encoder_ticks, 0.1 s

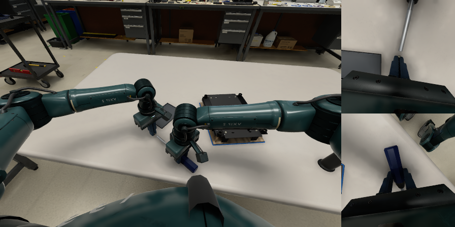R joints 81 12 -101 102 -102 79 -143, 364 19 780, 1 0 -100, -82 57 -1, 29. L joints 70 38 -85 96 -102 84 -69, 457 152 778, -4 -6 -100, -80 59 0, 2. Torso joints 326. Base. Head 10 45. Camera 109 14 1257, 70 12 -71, 17 -98 0
2970,2186,894,3210,888,2944,422,29,2849,2485,1085,3143,886,3000,1263,2,326,0,0,2048,2161,2561

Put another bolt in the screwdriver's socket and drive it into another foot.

2970,2185,894,3209,889,2946,422,0,2848,2489,1087,3142,886,2999,1274,0,326,0,0,2048,2161,2562
